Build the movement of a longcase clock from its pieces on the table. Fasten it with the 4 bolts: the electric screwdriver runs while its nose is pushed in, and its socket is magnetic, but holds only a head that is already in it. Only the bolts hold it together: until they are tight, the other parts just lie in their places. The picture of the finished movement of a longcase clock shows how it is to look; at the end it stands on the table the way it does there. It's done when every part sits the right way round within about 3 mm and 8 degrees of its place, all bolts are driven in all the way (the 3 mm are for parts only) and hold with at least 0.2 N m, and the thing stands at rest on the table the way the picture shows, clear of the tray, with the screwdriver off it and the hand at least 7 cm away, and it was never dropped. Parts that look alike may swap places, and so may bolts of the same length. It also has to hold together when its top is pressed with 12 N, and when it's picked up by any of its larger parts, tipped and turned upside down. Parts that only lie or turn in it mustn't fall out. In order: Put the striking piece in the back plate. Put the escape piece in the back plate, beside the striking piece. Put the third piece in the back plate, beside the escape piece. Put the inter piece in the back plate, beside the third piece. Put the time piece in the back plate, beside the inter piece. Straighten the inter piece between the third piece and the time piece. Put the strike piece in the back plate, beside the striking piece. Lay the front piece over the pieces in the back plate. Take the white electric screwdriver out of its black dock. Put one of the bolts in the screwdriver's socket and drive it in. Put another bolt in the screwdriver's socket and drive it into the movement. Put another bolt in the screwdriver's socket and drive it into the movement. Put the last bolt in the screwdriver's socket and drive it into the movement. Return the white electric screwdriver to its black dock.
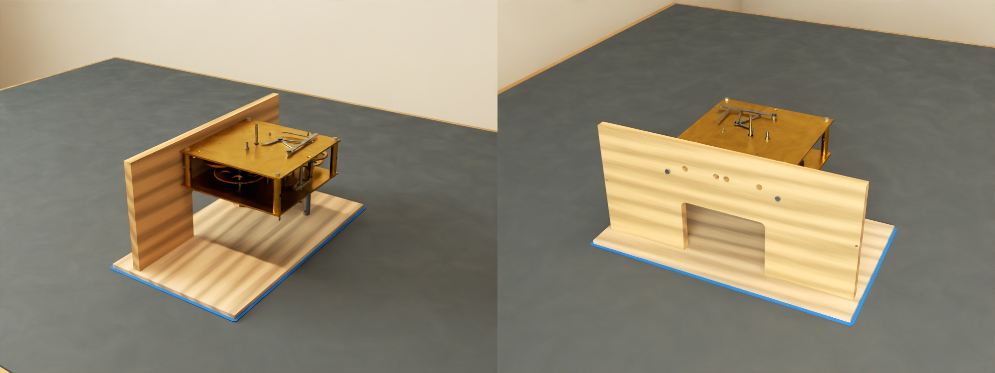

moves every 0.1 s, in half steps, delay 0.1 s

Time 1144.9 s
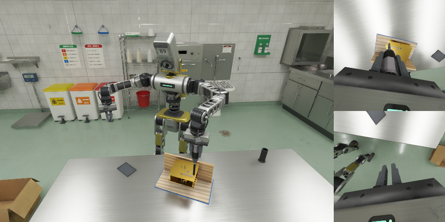C527 R398658522500600500410500456012e383622589 L534650422500600498406501535032e574598483

hold
hold
hold
L500498500
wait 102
L514500503500502500500
L534500505500504500500
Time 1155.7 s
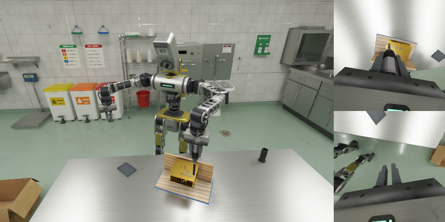C527 R398658522500600500410500456012e383622589 L534650422500600498407501536032e574598483

L556502508500510500500
L573506509500514500500
L584508512500514500500e561500524
L588508514502516499500
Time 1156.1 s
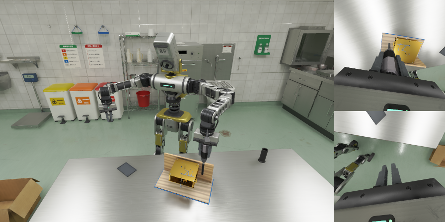C527 R398658522500600500410500456012e383622589 L548652424500600497410501543032e584599486

L591506515503516501500
L593504514501516502500
L593504514500516500500
L592506512499516498500
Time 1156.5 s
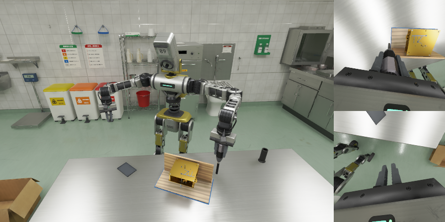C527 R398658522500600500410500456012e383622589 L568653427499600498416500554032e597600493

L591508511500516500500
L591508511500516500500
L586506511500514500500
L576504510500514500500
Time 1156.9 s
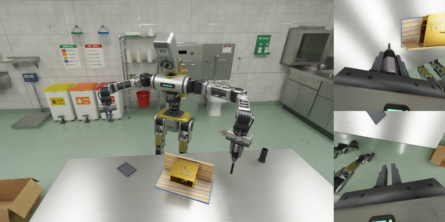C527 R398658522500600500410500456012e383622589 L588656430498600498423500564032e606603500

L556502508500510500500
L536500506502506499500
L518500503
L505498501
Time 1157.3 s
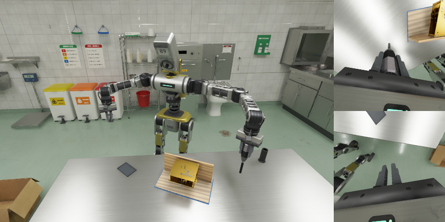C527 R398658522500600500410500456012e383622589 L600656431498600499428499569032e610604503

L500498500499500498500
hold
hold
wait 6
R502498499 L504494502 B500500505
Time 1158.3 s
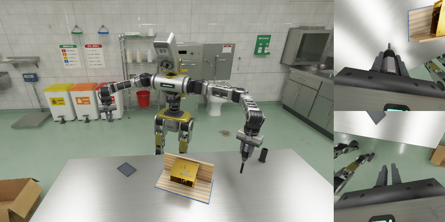C527 R398658522500600500410500456012e383622589 L600657431499600499428500569032e610604503

R507498489500498500500 L515494510498498501500 B500500516
R517498474500494500500 L537498522498494501500 B500500530
R527500463501490502500 L555500532501490502500 B500500543
R530500461501488502500 L559498539501488502500 B500500555
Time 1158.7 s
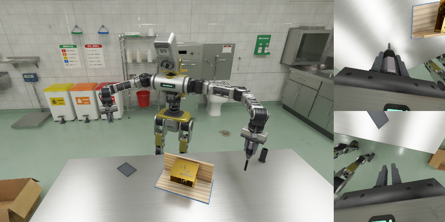C527 R404658513501600500413501450012e384622580 L611656438499600498423501564032e616604511

R530500465500490500500 L551498542500490500500 B500500563
R528498473500492500500 L540498539500492500500 B500500568
R521498480500492500500 L528498530500494500500 B500500571
R513500487 L517498520500496500500 B500500571
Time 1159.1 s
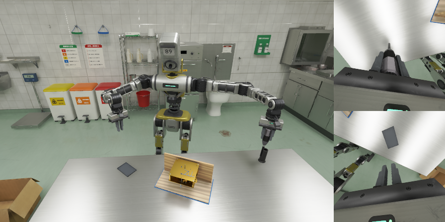C527 R427657488500600501429500429012e393623548 L647656470499600498409500542032e633605542

R505502497 B500500567
R496500505 L494496494 B500500560
R483500510497504499500 L485496479502504499500 B500500551
R472500512499506498500 L478496464502506499500 B500500540
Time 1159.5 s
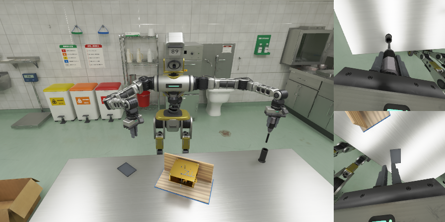C527 R452657472499600501447500415012e406624523 L670656503499600498402499520032e641606570

R463502516500508500500 L474498453500508500500 B500500527
R458502519500510500500 L469498441500510500500 B500500513
R454500521500512500500 L467496438499512498500e492486451
R459500520500510500500e468490531 L470496446499510498500
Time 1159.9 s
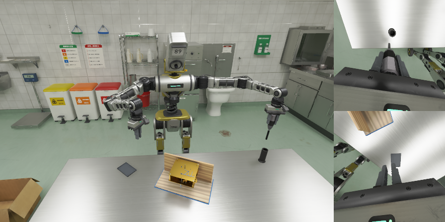C527 R455657471500600500450500414012e406623519 L673656508499600498402499518032e641605573

R472500515500506500500 L481494465500506500500
R488498507500504500500 L491500485
hold
R500500500 L499498498
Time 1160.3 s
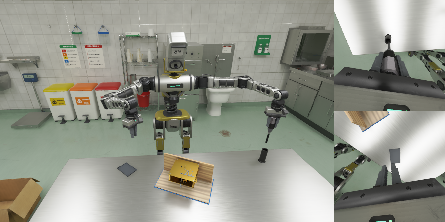C527 R449658474500600500445500417012e401622524 L668656499499600498403500523032e640602566

R498502501 L499498498
hold
hold
hold
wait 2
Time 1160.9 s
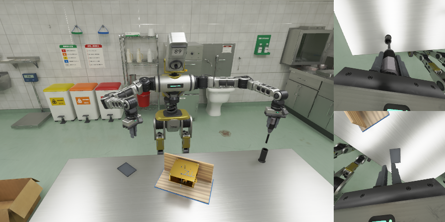C527 R449658474500600500445500417012e401622524 L668656499499600498403500523032e640602566

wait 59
L502506499
L504520500
L504532500
L504534500500502500500
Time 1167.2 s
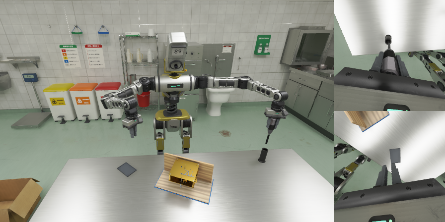C527 R449658474500600500445500417012e401622524 L668659499499600498403500523032e640603565

L503530501
L502522499
L500512500
hold
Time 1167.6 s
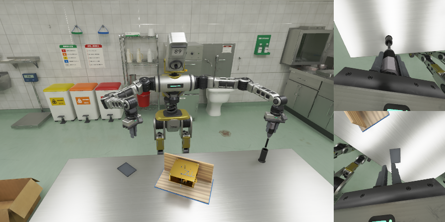C527 R449658474500600500445500417012e401622524 L669666498499600498403499524032e640605565

hold
hold
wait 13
L500498500
L500506500
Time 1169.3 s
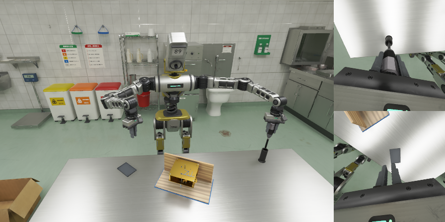C527 R449658474500600500445500417012e401622524 L669666499499600498403500524032e640605565

L500514500
L500516500
L500516500
L500516500
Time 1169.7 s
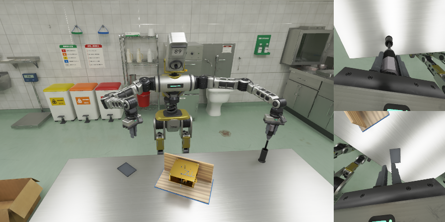C527 R449658474500600500445500417012e401622524 L669670499499600499403500524032e640606564

L500516500
L500524500
L500534500
L502542499
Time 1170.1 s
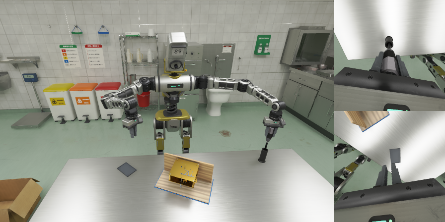C527 R449658474500600500445500417012e401622524 L669675499499600498403499524032e639607564

L502544499
L500544500
L500542500
L500536500
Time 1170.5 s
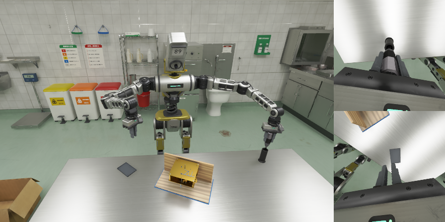C527 R449658474500600500445500417012e401622524 L670686498499600499403500524032e639610561

L500530500
L501520502
L500512500
L498510501e499498494
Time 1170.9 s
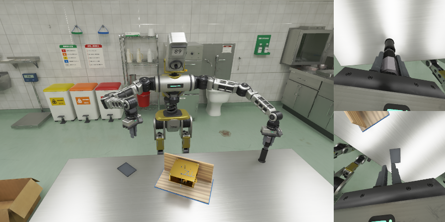C527 R449658474500600500445500417012e401622524 L670692499499600499403500524032e638613559

L497508499
L500504500
hold
hold
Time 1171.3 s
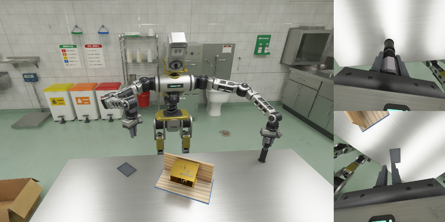C527 R449658474500600500445500417012e401622524 L669694498499600498403499524032e637613558

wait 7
L500500500501500497520
hold
L502500499500500500500
L503498501
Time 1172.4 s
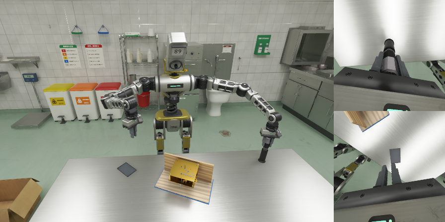C527 R449658474500600500445500417012e401622524 L669694498500600499403500524032e637613558

hold
hold
hold
hold
L497490499
